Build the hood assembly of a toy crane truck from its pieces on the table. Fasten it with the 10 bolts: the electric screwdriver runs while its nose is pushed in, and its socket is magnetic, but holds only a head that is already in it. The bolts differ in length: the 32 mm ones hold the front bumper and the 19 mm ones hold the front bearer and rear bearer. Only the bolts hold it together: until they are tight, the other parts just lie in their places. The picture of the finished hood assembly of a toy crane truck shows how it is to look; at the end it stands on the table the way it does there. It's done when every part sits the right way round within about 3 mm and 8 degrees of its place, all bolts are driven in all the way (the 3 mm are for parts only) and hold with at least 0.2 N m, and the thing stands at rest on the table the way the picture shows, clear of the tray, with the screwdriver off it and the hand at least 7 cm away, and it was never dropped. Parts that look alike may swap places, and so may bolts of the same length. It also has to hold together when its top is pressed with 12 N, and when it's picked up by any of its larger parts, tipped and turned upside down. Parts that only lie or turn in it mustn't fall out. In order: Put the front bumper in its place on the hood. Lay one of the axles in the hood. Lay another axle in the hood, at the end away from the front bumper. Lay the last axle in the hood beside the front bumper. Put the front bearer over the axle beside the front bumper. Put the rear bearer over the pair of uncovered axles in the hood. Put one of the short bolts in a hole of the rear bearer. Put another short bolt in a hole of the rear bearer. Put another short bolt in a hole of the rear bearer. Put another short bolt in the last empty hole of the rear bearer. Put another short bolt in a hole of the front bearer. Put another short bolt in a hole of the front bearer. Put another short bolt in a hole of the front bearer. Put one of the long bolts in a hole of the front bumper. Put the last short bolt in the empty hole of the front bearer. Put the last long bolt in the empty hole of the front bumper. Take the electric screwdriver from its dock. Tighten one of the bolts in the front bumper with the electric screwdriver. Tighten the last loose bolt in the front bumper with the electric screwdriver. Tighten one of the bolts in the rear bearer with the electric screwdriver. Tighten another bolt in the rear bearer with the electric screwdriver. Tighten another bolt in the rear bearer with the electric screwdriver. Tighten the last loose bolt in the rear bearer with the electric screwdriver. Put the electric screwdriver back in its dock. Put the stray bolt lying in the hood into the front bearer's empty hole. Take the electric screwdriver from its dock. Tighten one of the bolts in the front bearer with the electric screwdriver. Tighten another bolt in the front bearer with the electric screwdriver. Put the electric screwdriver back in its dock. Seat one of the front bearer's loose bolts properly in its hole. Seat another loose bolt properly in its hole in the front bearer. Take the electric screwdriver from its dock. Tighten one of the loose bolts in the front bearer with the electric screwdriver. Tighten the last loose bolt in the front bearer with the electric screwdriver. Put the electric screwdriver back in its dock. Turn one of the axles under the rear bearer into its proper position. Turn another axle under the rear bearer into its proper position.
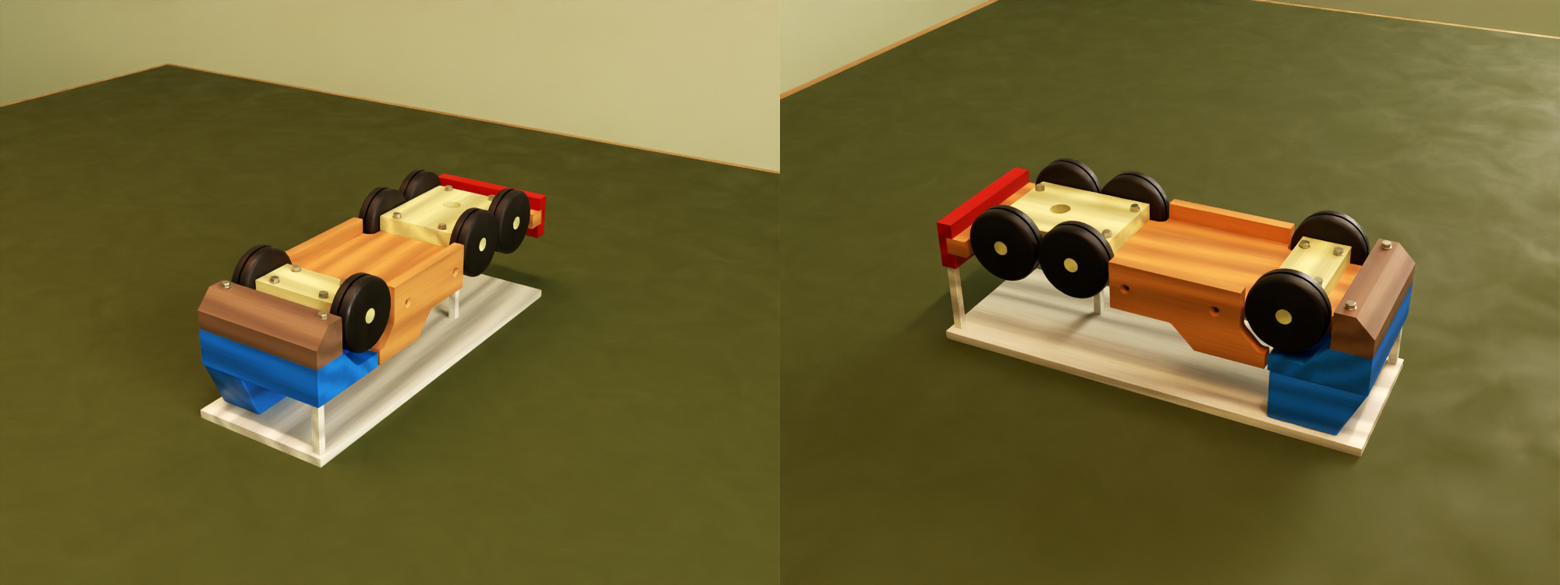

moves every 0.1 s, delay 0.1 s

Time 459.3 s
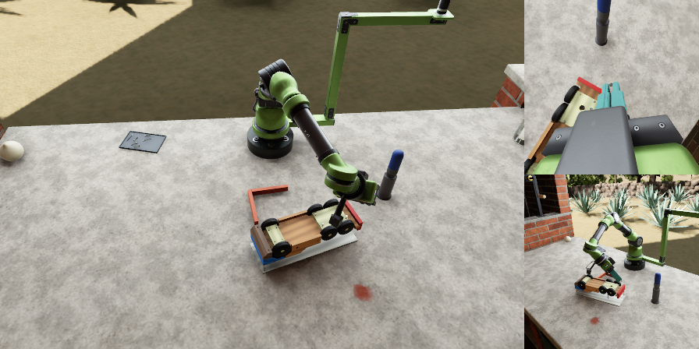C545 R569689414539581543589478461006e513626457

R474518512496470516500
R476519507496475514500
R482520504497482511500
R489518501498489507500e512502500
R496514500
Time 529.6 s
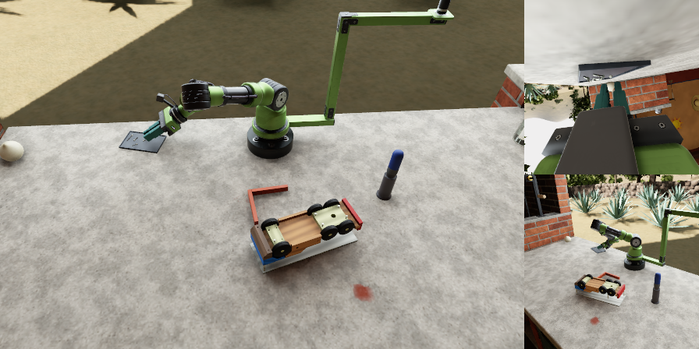C545 R394722514417550474529500404012e456647468

R477504494500493500500
R481505495500494500500
R489507497
R496508499
R498506499
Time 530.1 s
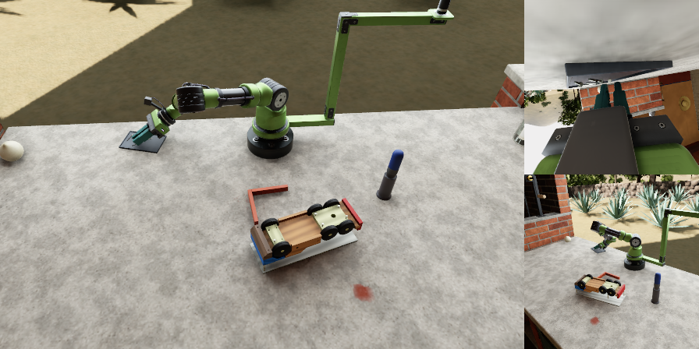C545 R386725512420550468537500407012e452651471

R499503500
hold
hold
R500500500500500500488
hold
hold
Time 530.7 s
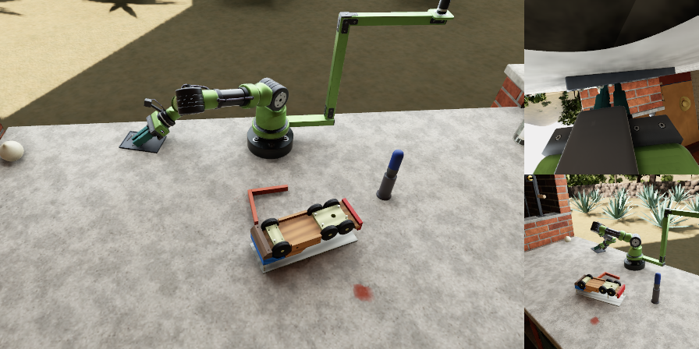C545 R386726512419550468537500407012e452652471

hold
hold
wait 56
R500497500
R500493499
R498487494497502500500
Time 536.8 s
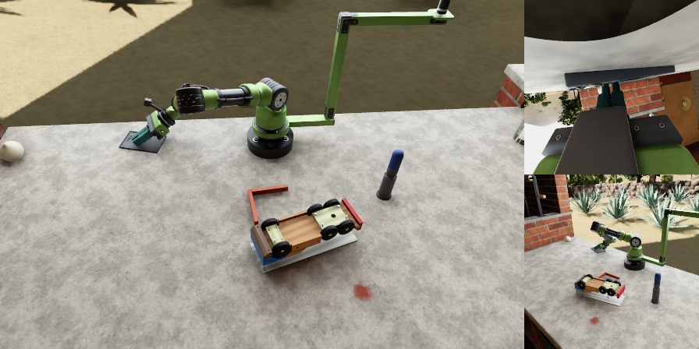C545 R386725512419550468537500407006e452651471

R495483486493504499500
R491481474488507497500
R489480464484510496500
R491482457481512494500
R494485452479512492500
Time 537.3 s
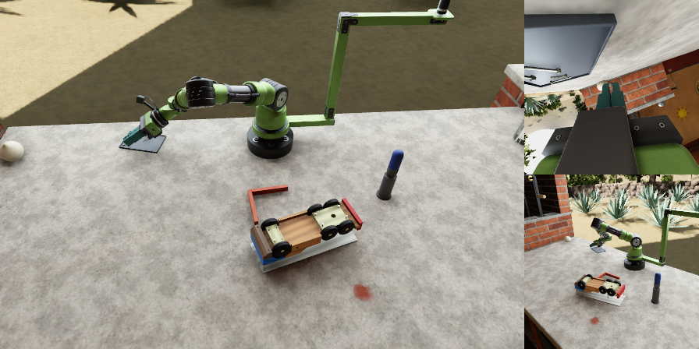C545 R381715497418547469522476406006e464640465

R497488450479511491500
R501491450480511491500
R506494450481510490500
R510495450482510489500
R513496451483509488500
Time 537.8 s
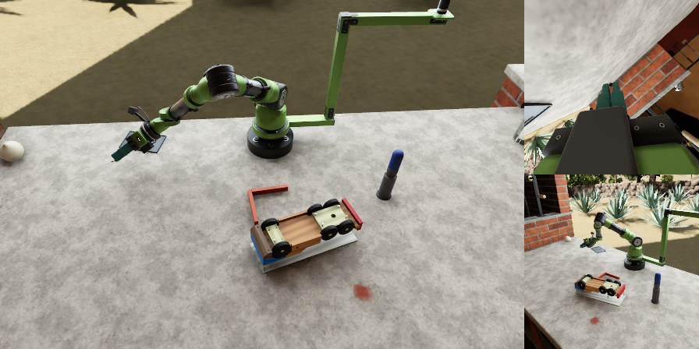C545 R383711471420550467496441419006e479629462

R517496451484508487500
R520497453485507487500
R523497454486507487500
R526497455487507487500
R529497456488506487500
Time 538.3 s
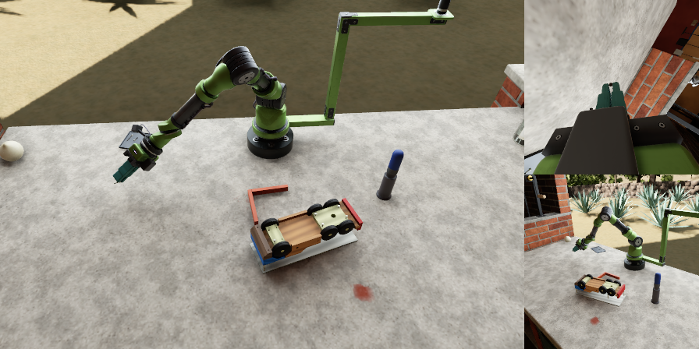C545 R392709448427558464472426438006e488621466

R532498457489505486500
R535499459490505486500
R536498461492505486500
R537497463492505486500
R539496465493504486500
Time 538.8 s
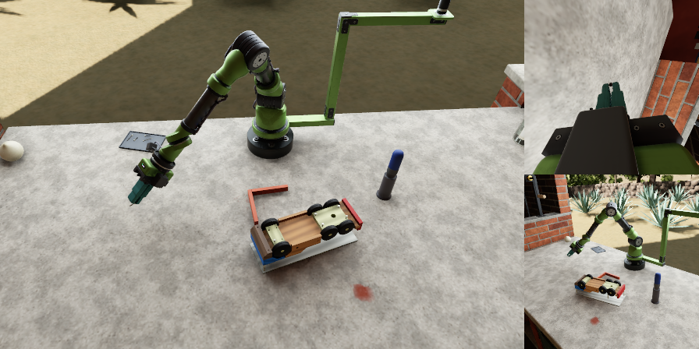C545 R412708424440569459445428458006e495613473

R541495467493503486500
R543495469494503486500
R545495471495504486500
R547495473496503486500
R548495475497502486500
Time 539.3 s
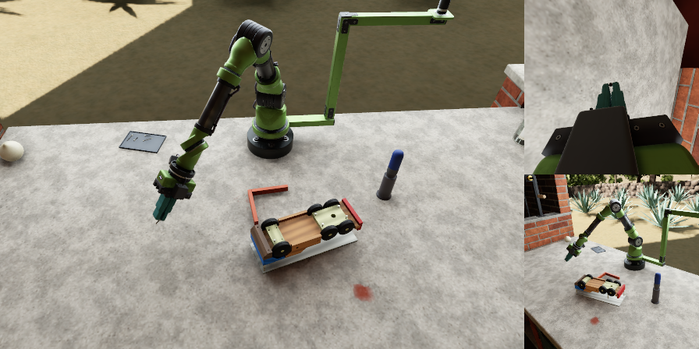C545 R434705409455577455427439469006e497609478

R548494478497502486500
R549494480498502486500
R550494483498502487500
R551493485499502487500
R552494488500502487500
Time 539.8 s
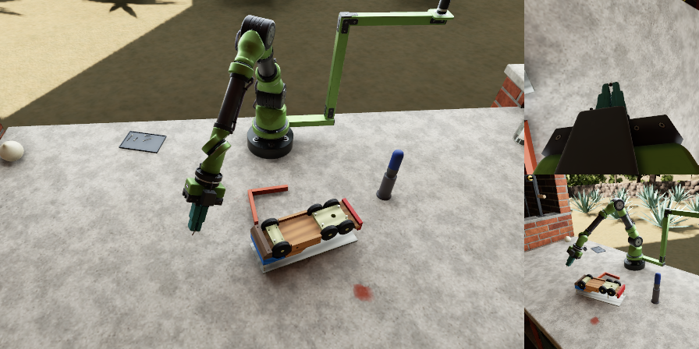C545 R463702397475585453412460475006e500607482

R553494490501501487500
R554493493501501487500
R555493495502501487500
R554494498502500488500
R554495501503500488500
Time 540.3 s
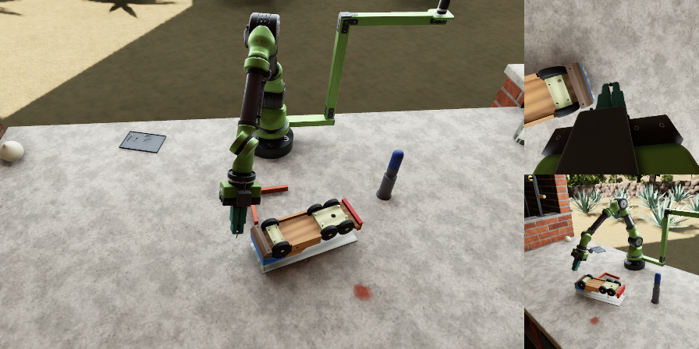C545 R492698394494589456405482476006e504605484

R552496504503500489500
R548498505504500490500
R538504505503499492500
R526510505502499494500
R514512503
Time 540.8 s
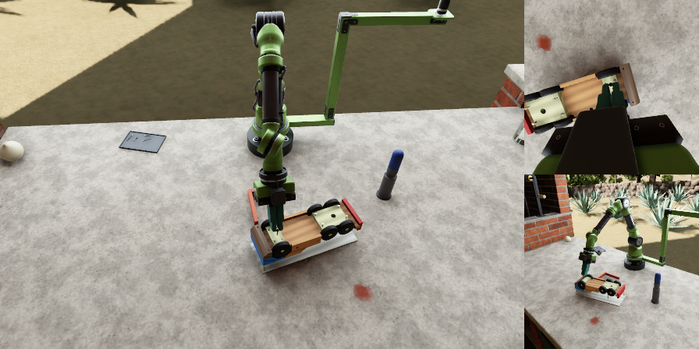C545 R514699396509592461403499475006e507605485

R504511501501500499500
R500507500
hold
R500500500
hold
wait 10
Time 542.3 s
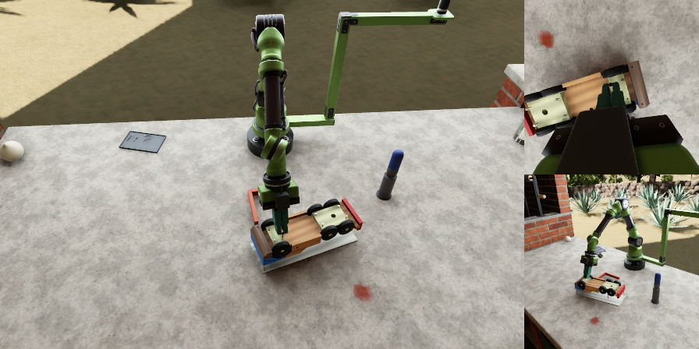C545 R515702396510592462403500475006e507606483

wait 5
R500501500
R500502500
R500502500
R500502500
R500502500
R500502501
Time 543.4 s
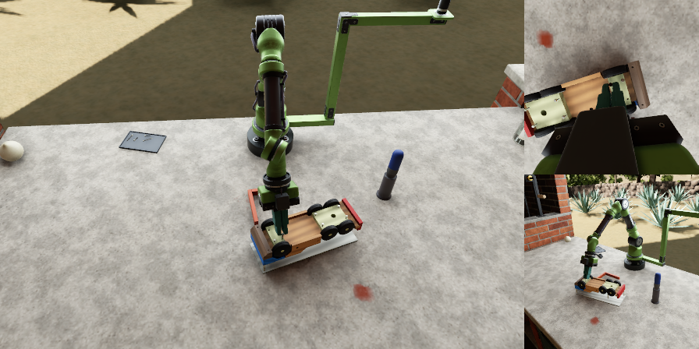C545 R515703396510592462403500475006e507606482

R500502500
R500502500
hold
R500501500
R500502500
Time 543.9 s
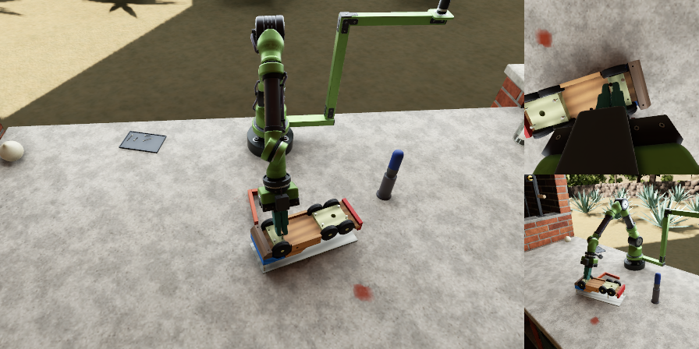C545 R515704396510592462403500475006e507606482

R500502500
hold
hold
hold
hold
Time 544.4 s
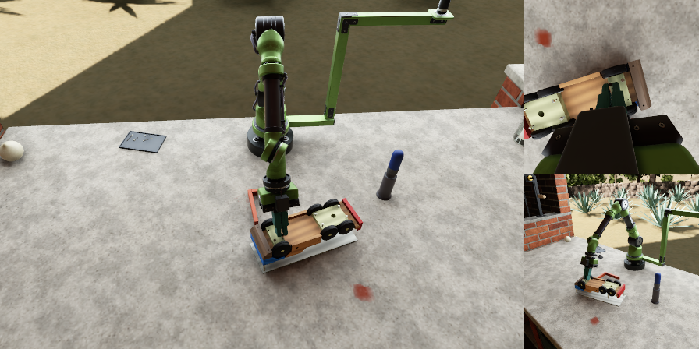C545 R515704396510592462403500475006e507606482

hold
hold
R500501500
R500503500
R500504500500500500515
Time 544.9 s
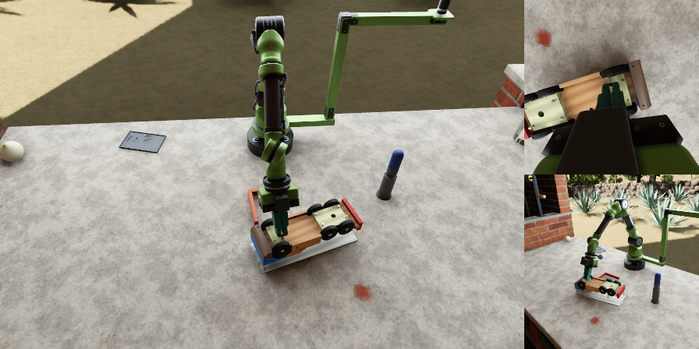C545 R515705396510592461403500475006e507606482

R500502500500500500504
R500501500
hold
hold
hold
